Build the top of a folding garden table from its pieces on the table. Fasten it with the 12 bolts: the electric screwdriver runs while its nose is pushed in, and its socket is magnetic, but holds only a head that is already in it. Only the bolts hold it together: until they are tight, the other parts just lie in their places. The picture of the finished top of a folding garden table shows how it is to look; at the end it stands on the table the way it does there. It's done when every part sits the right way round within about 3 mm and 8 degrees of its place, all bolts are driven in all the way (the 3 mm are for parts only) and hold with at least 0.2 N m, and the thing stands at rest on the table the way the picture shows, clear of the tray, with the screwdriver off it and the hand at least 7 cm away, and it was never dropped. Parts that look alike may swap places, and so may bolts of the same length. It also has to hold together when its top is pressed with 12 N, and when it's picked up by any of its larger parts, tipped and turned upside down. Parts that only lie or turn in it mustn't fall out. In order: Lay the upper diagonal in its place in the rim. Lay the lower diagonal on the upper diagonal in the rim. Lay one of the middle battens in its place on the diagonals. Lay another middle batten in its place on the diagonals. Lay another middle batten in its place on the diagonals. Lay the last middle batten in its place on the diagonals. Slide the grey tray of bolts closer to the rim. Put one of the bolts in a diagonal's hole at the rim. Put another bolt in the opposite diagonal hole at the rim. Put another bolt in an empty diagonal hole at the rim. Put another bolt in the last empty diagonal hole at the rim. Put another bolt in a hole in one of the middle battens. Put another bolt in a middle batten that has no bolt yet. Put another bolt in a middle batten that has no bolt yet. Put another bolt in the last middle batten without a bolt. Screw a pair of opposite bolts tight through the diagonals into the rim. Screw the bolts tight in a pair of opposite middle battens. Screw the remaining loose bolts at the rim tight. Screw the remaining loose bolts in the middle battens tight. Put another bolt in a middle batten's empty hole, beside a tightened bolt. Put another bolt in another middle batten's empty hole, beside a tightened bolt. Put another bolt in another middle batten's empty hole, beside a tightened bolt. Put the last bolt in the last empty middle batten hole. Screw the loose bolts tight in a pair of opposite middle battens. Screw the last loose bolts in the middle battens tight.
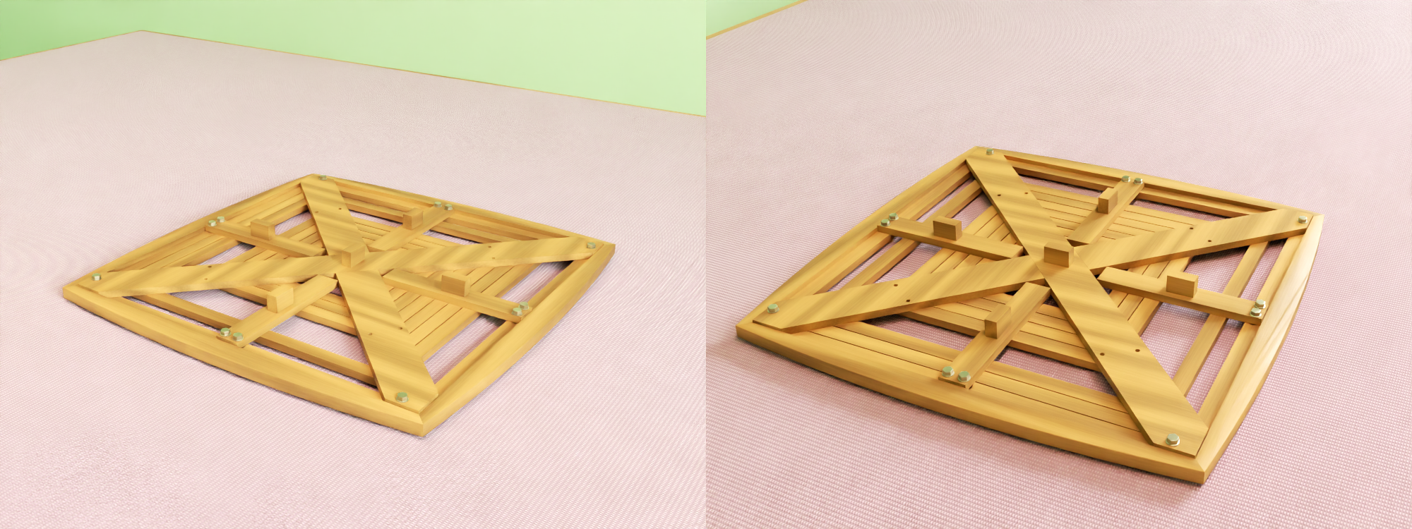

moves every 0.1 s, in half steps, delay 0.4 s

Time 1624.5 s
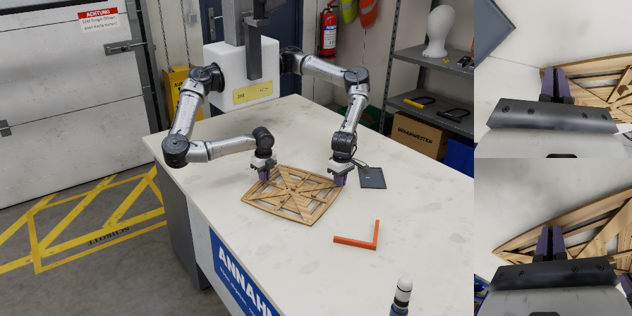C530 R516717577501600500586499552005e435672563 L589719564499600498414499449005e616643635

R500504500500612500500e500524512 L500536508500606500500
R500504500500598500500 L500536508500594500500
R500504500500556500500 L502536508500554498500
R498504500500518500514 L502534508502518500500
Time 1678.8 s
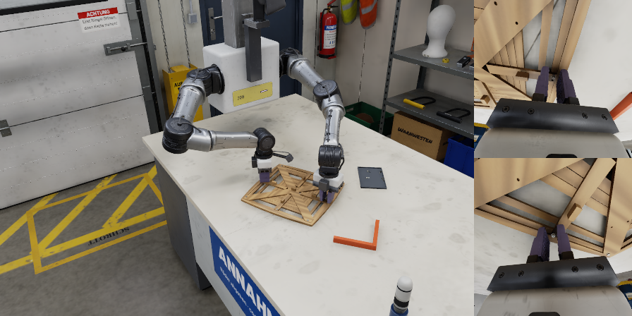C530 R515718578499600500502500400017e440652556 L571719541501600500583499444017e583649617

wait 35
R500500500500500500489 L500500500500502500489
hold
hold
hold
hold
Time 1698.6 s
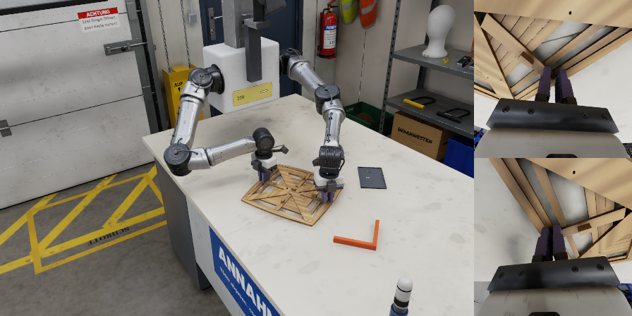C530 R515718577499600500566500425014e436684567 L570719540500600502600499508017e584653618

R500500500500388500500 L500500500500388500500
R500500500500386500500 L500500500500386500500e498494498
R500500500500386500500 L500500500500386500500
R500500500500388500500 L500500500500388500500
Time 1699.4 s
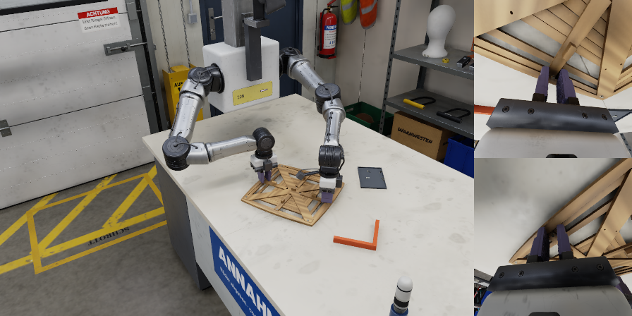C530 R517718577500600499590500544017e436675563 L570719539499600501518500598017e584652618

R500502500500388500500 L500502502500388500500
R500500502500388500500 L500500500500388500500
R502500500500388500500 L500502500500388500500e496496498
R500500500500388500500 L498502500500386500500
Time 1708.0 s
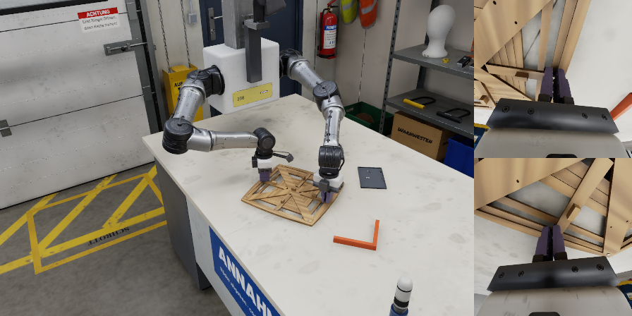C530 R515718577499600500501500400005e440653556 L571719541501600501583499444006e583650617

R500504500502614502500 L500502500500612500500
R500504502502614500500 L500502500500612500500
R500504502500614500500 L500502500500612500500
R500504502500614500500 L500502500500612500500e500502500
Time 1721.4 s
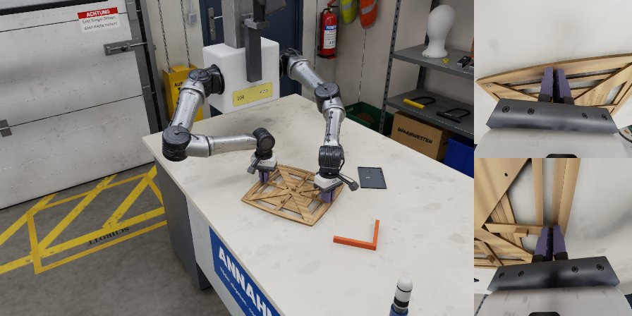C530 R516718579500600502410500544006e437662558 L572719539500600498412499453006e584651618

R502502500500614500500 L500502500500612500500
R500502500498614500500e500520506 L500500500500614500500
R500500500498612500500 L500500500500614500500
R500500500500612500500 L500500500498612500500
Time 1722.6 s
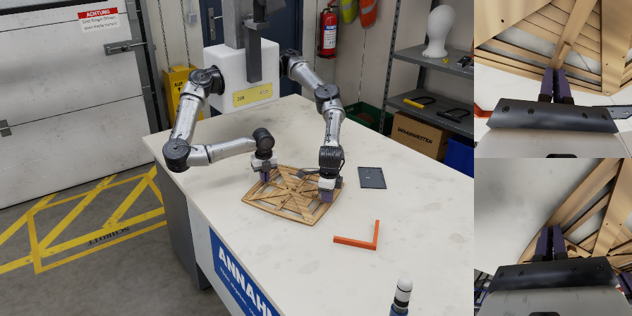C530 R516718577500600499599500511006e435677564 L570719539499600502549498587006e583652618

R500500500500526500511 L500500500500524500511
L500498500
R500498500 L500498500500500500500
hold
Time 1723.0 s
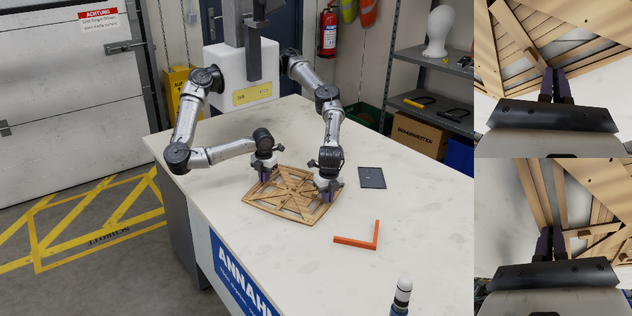C530 R516719577500600499574500433006e435683567 L570719540501600502598499521006e583654618

R500498500500494500500 L500500500500494500500
R500500500500456502500 L500500500500456500500e502492500
R500500500500412502500e500472484 L500500500500414500500
R500500498500392500500 L500498498500392500500
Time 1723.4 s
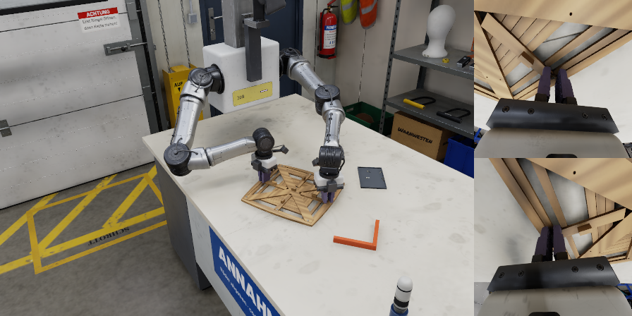C530 R516719577500600499566500425007e436684568 L570719540501600502600499510017e583654618

R500500498500388500500 L500498498500386500500
R500500502502388500500 L498502502500386500500
R500500502502388500500 L500500502500388500500
R500500500500386500500 L502500500500388500500e498494498
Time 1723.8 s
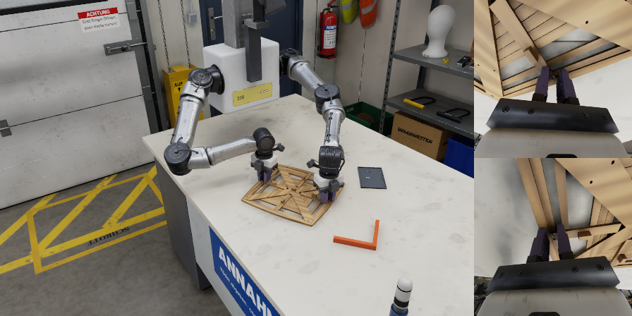C530 R516718577499600499587500451017e436681566 L570719540500600502591499541017e583653618

R500500498500388500500 L500500498500388500500
R500500500500388500500 L500498498500386500500
R500500500500388500500 L500500502502388500500
R500500500500388500500 L500500502502388500500e500494498
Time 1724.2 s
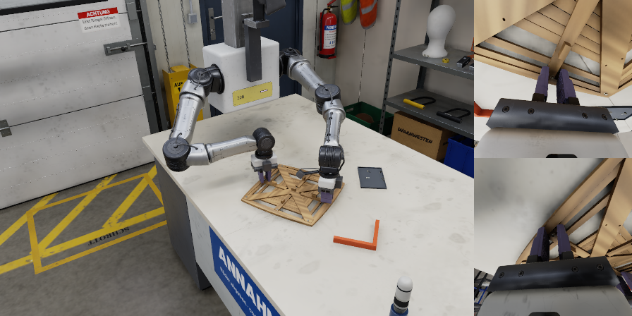C530 R517718577500600500594500534017e436675563 L570719539499600501528499596017e584653618

R500498500502388500500e502474488 L500500500500388500500
R500498500502386500500 L500498500500388500500
R500500498500386498500 L500500500500386500500
R500502500500388500500 L500504500500386500500
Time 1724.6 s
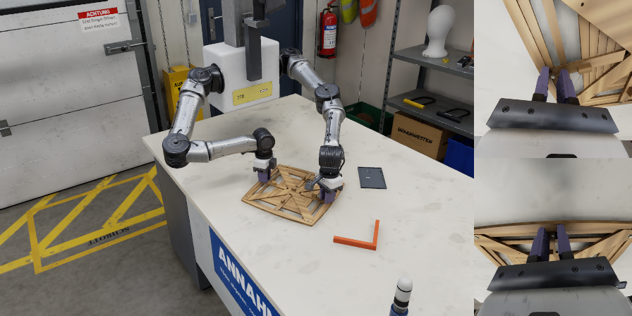C530 R517719578501600500536500593017e436670561 L571719539498600501445499584017e584652618

R500500502500388500500 L498500500500388500500
R500500500500388500500 L500500500500390500500e498494498
R500500500500388500500 L500500500500388500500
R500500500500388500500 L500498500500386500500
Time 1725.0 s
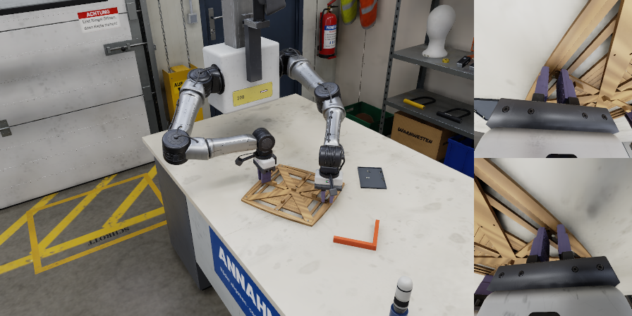C530 R516718578501600501453500588017e436665559 L572719539499600499401499513017e584651618

R500500500500386500500e506476494 L500500500500386500500
R500500500500388500500 L500500500500388500500
R502498500500388500500 L500500500500388500500e498492498
R500500500500388500500 L502500500500388500500
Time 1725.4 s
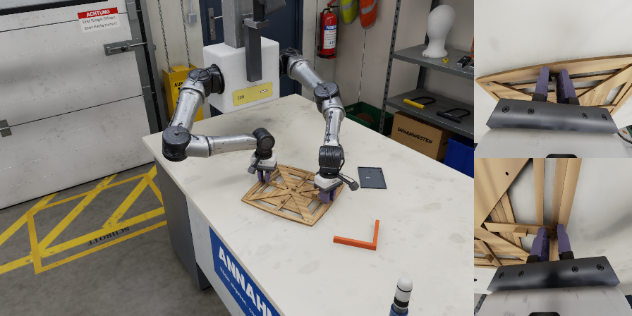C530 R516718579500600501401500511017e437660558 L572719540500600499433499426017e583651617

R500500500500388500500 L500500500500388500500
R500500500500388500500 L500500502500388500500
R500500500500392502500 L500500500500392500500e500492498
R500500500500430502500e506482496 L502500500500430500500
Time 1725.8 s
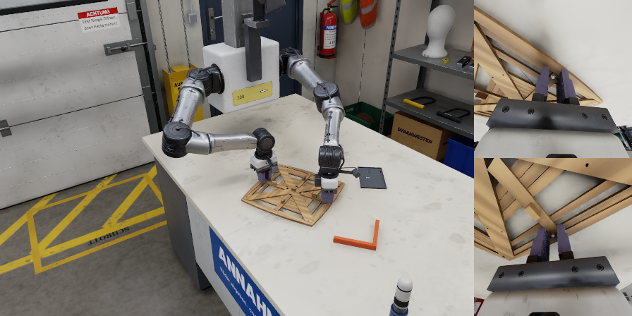C530 R515718578500600501420500440017e438657557 L572719540501600499502499400017e583650617

R500498500500474500500
L500498500500496500500
hold
hold
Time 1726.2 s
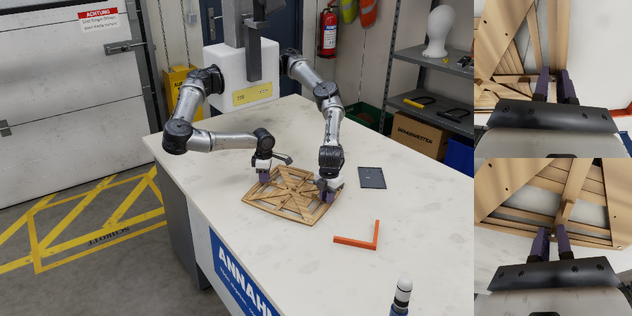C530 R515719577499600500491500400017e440654556 L571719541502600501576499435017e583649617

hold
hold
hold
hold
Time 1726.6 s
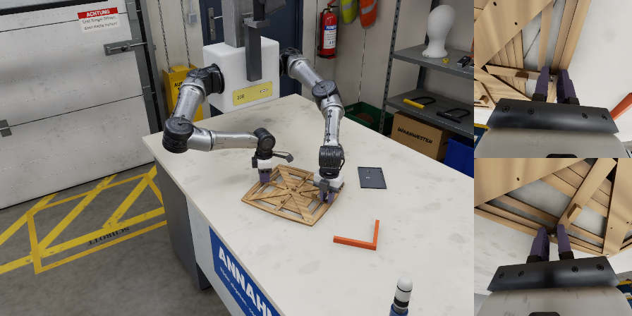C530 R515719577499600500503500400017e440652556 L571719541501600501583499444017e582648617

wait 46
R500500500500502500500
R500500500500522500500
R500500500500546500500 L500500498500498500489
R500500500500564500500
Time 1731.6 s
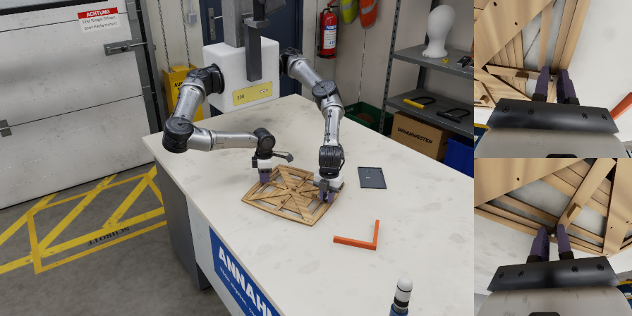C530 R515718577499600500503500400017e440652556 L571719541501600501583499444017e582648617

R500502500500574500500
R500502500500572500500
R500500500500564500489 L500502500500502500500
R500500500500540500500 L500502500498538500500
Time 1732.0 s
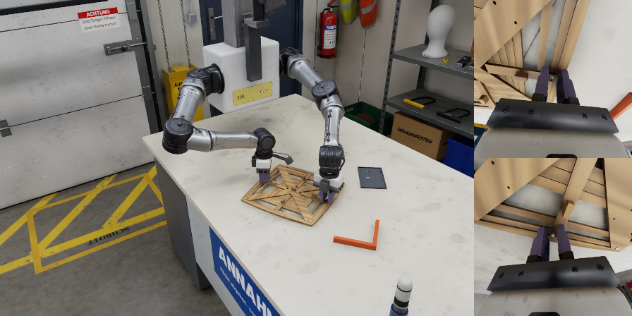C530 R515718578499600501479500402017e440653556 L571719540501600501583499444017e582649617

R500500498500516500500 L500502500498584500500
L500502500500608500500
R500500500500502500500 L500502500500612500500
R500500500500538500500 L500502500500612500500
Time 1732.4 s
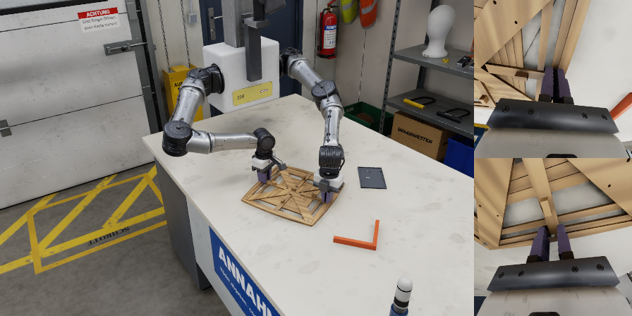C530 R515719578499600501434500425017e439656557 L571719540501600501581499441005e582649617

R500500500500582500500 L500502500500612500500
R500500500500606500497e496512502 L500502500500612500500e498502498
R500500500500612500500 L500502500500612500500
R500500500500612500500 L500502498500614500500
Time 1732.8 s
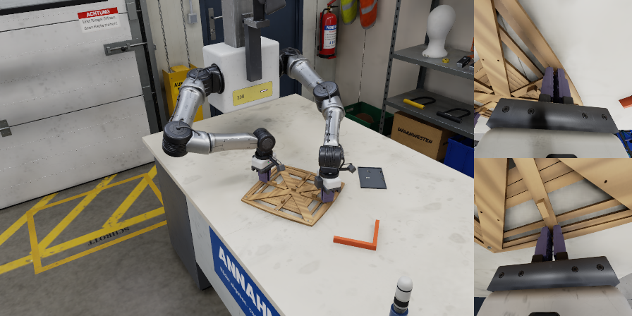C530 R515719578499600501428500430006e439656557 L572719540501600499513499401005e583650617

R500500500500612500500 L500502498500614500500
R500500500500614500500 L500502498500612500500e500500500
R500500500498612500500e496518506 L500502500500612500500
R500500500498612500500 L500502500498612500500
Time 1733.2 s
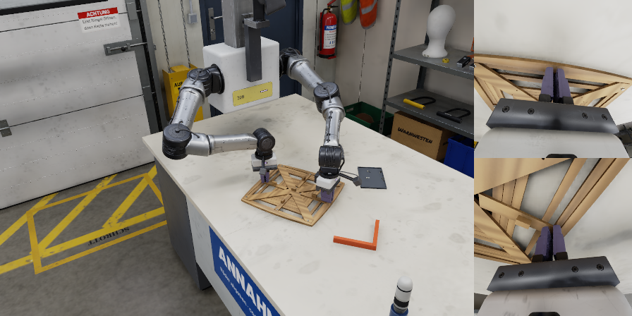C530 R516719578500600502400500502006e438659558 L572719540500600499434499425005e583651617

R500502500500612500500 L500502498498612500500
R500502500500612500500 L500502500500614500500
R500500500500612500500 L500502500500614500500
R502500500500612500500e498518504 L500502500500612500500
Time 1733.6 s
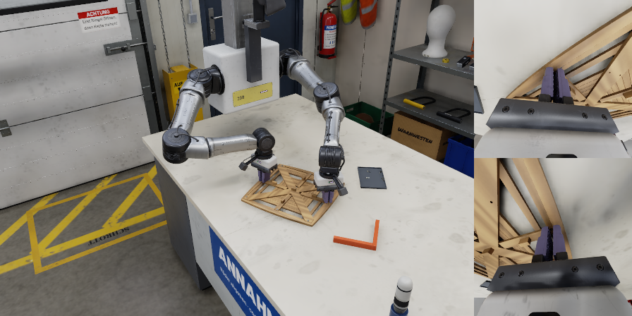C530 R516718578500600501436500577006e437664559 L572719539499600500400499501005e583651617

R500500500500612500500 L500502500500612498500e500500500
R500500500500612500500 L500502500500612500500
R500500500498614500500 L500502500500614500500
R500500500498614500500 L500502500500614500500
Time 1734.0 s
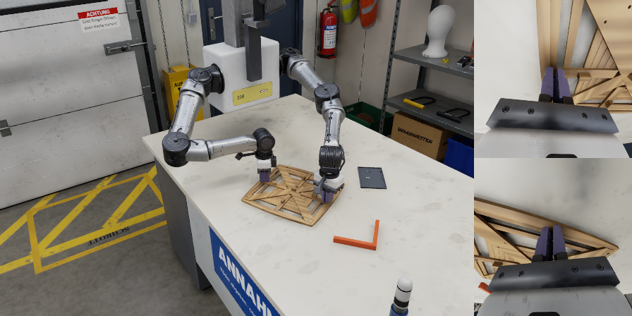C530 R517719578501600500516499599006e436669561 L571719538498600500436499577005e583652618

R500500500500612500500 L500502500500612500500e498498500
R500500500500610500500 L500502500500612500500
R500500500500612500500 L500502500500614500500
R500500502500612500500e500522510 L500502500500612500500
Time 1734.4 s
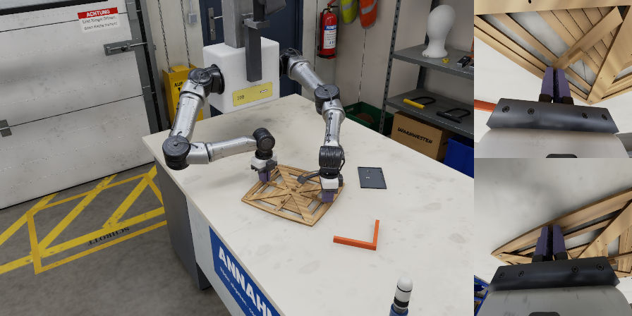C530 R517719577500600499586500552006e436674562 L570719539499600501516499599005e583653618

R500500502500608500500 L500502502500608500500
R500500502500574500500 L500502502500574500500e502496500
R500500502500530500511 L500502502500530500512
hold
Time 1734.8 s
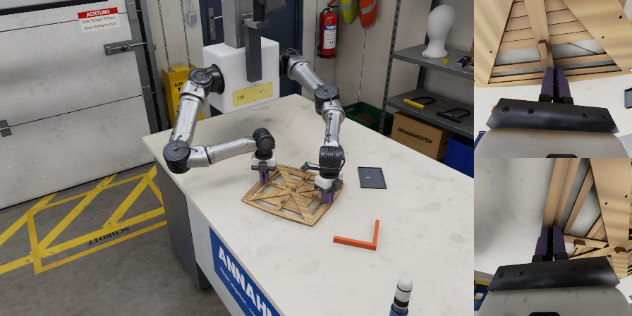C530 R516719577500600500595500469006e435679565 L570719539500600502585499552005e583653618

R500498502 L500500500
hold
R500500500500496500500 L500500502500496500500
R500500498500462500500 L500498500498462500500
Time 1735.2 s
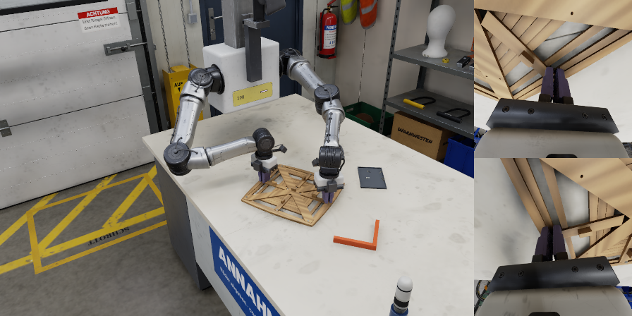C530 R516719577500600500573500432006e435683567 L570719540501600502599499511005e583653618

R500500498500416500500 L500498498498416500500
R500500498500392500500 L500500498500392500500
R498500500500388500500 L500500500502388500500e496496498
R500500500500388500500e502470486 L500500502500388500500
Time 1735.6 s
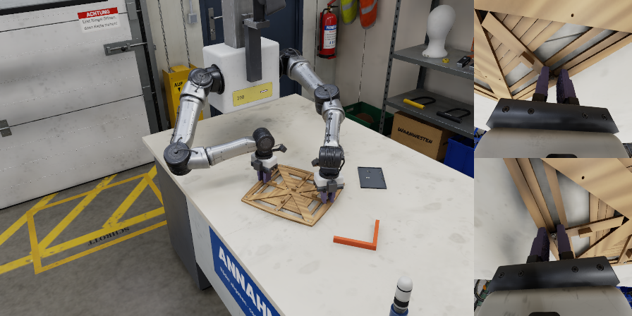C530 R516718577500600500576500436017e436683567 L570719540501600502599499516017e583653618

R500500500500388500500 L500498500500388500500
R500500500500388500500 L502500500500388500500
R500500500500388500500 L498502500500386500500
R500498500500388500500 L498500502500386500500
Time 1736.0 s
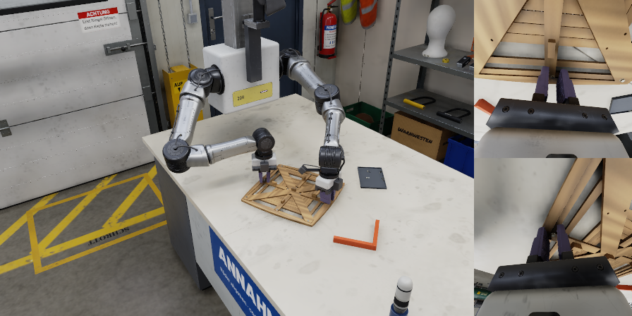C530 R516719577500600500599500510017e435678564 L570719539500600502557499582017e583653618

R500500500500388500500 L500500500500388500500e496494498
R500500500500388500500 L502500500500388500500
R500500500500388500500 L500498500500388500500
R500500500500388500500 L500500500500388502500
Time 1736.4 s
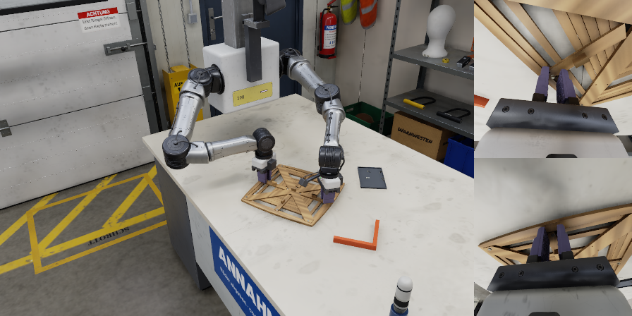C530 R517718577501600500558500582017e436672562 L570719538499600501475499597017e583653618

R500500500500388500500 L500500500500388500500e498494498
R500500500500388500500e504476490 L500500500500386500500
R500498500502388500500 L500498500500388500500
R500498500500388500500 L500500500500388502500
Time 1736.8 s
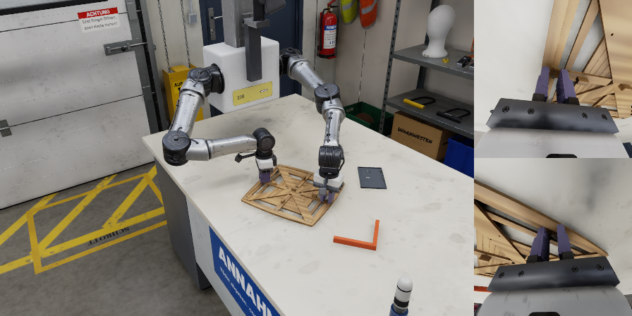C530 R517719578501600500476500597017e436667560 L571719538499600499411499545017e583652618

R500500500500388500500 L500500500500388500500e496496498
R500500500500388500500 L500500500500386500500
R500500500500388500500 L498500500500386500500
R500500500500388500500 L500500500500388500500e498494500
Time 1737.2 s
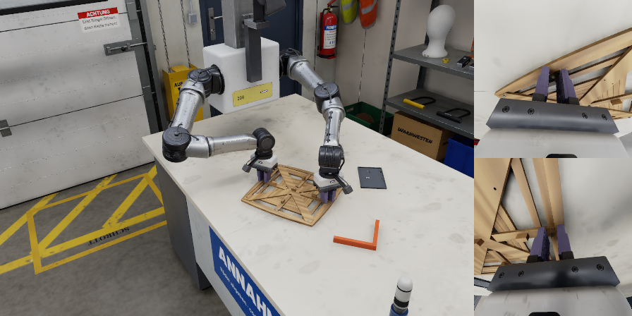C530 R516718579500600501411500546017e437663558 L572719539500600499408499462017e583651617

R500500500500390500500 L502500500500388500500
R500500500500426500500 L500500500500388500500
R500500500500472500500 L500502500500388500500
R500500500500494500500 L500500500500386500500e500492498
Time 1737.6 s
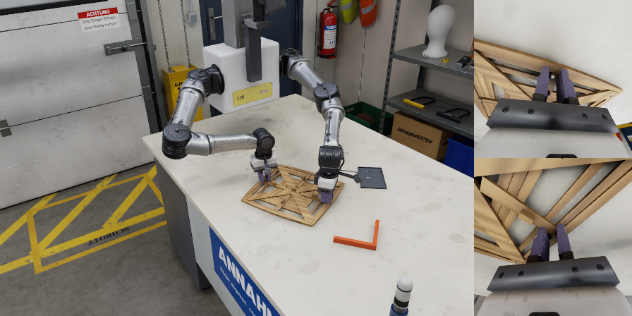C530 R515719578500600501407500463017e438659557 L572719540501600499469499405017e583651617

R500500500e504496498 L500500500500390500500
L500498500500426500500
L500498500500472500500
L500502500500494500500
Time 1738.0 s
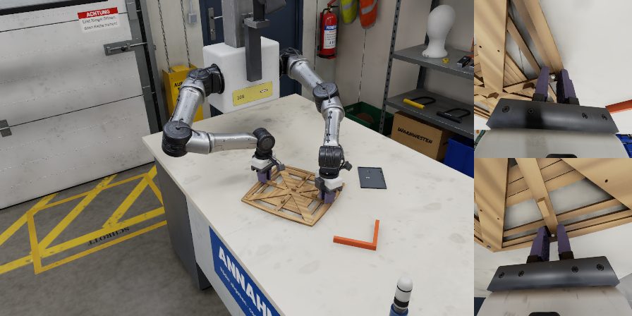C530 R515718578500600501432500427017e438656557 L571719540501600500551499414017e582651617

L500500500
hold
hold
hold
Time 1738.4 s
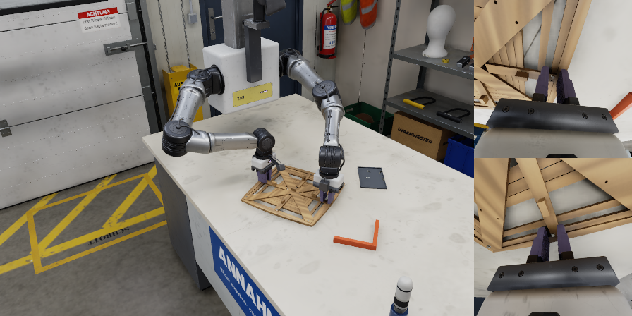C530 R515718578500600501432500426017e439656557 L571719540502600501583499445017e582649617

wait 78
R500500500500496500500 L500500500500510500500
R500500500500480500500 L500500500500546500500
R500500500500460500500 L500500500500572500489
R500498500500442502500 L500502500500550500500
R500498498500434502500
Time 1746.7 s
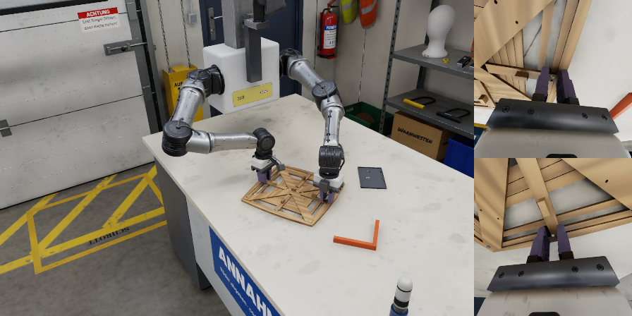C530 R515718578500600501432500427017e439656557 L571719540501600501583499445017e582649617

R500500498500440500500 L500500500500502500500
R500502500500452500489 L500500500500510500500
R500500500500474500500 L500502500500552500500
L500502500500592500500
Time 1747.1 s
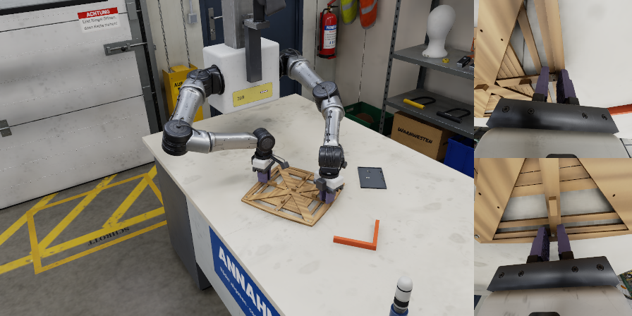C530 R515718578499600501455500410017e439654556 L571719540501600500558499418017e582650617

L500502502500608500500e500500500
R500500500500512500500 L500502500500612500500
R500502500500552500500 L500502500500614500500
R500502500500592500500 L500502500500614500500
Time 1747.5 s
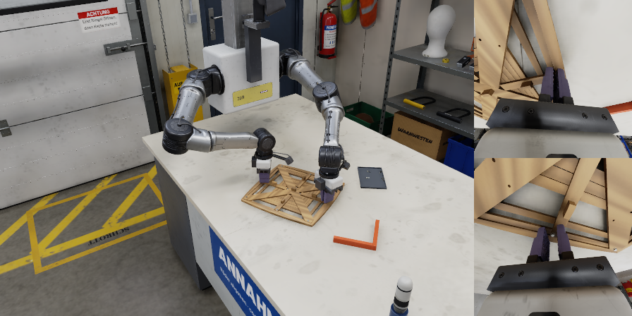C530 R515718577499600500489500401017e440653556 L571719540501600500542499409005e582650617

R500502500500610500500 L500502500500612500500e500500500
R500502500500614500500 L500502500500612500500
R500502500500614500500 L500502500500612500500
R500500500500614500500e496514504 L500502498500612500500
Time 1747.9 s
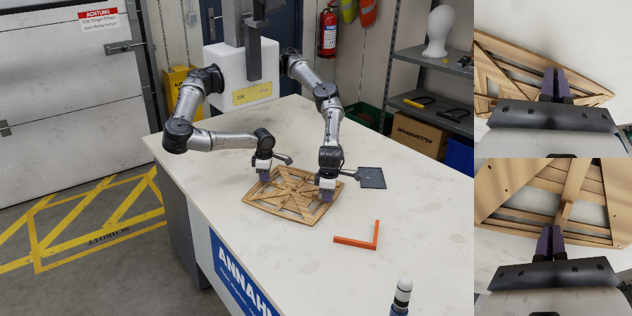C530 R515718577499600501472500404005e439653556 L572719540501600499460499408005e583651617

R500500500500612500500 L500502498500612500500
R500500500500612500500 L500502498500612500500
R500500500500612500500 L500502498500612500500e500500500
R500500500500612500500 L500502500500614500500
